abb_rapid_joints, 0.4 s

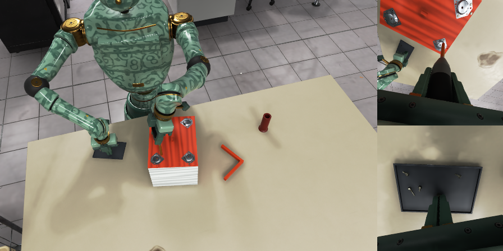R joints 93 28 -118 93 -117 70 -138, 479 -148 15, 0 0 -100, -12 99 0, 2. L joints 101 13 -56 49 128 -131 8, 638 117 364, 7 -29 -96, 97 25 0, 36. Torso joints 296. Base. Camera 1204 206 1219, -58 3 -82, 7 100 -2
T_ROB_R: MoveAbsJ [93.1,28.2,-117.9,93.1,-117.3,70.4,-138.2], vmax, fine, tool0;
T_ROB_R: g_MoveTo 1.8;
T_ROB_L: MoveAbsJ [101.4,13.2,-56.4,49.2,128.0,-131.0,7.9], vmax, fine, tool0;
T_ROB_L: g_MoveTo 35.8;
Set_torso [295.9];
Set_base [0.0,0.0,0.0];

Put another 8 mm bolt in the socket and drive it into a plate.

T_ROB_R: MoveAbsJ [94.2,28.5,-117.8,94.2,-117.0,71.3,-138.1], vmax, fine, tool0;
T_ROB_R: g_MoveTo 0.0;
T_ROB_L: MoveAbsJ [100.2,15.7,-56.0,53.9,129.9,-130.5,10.1], vmax, fine, tool0;
T_ROB_L: g_MoveTo 26.2;
Set_base [0.0,-0.1,0.0];
